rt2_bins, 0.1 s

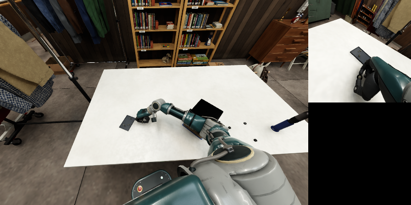R 484 -82 12, -10 11 -99, 47 88 5, 5, tips 17 31 107, 18 59 109, 6 43 71, -10 41 63, -21 39 57. Base. Head -22 52. Camera 122 -32 714, 57 -23 -79, -38 -93 0

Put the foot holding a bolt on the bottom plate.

0 128 128 129 128 128 128 247 128 128 128 128 128 128 128 128 128 128 128 128 128 128 128 128 128 128 128 128
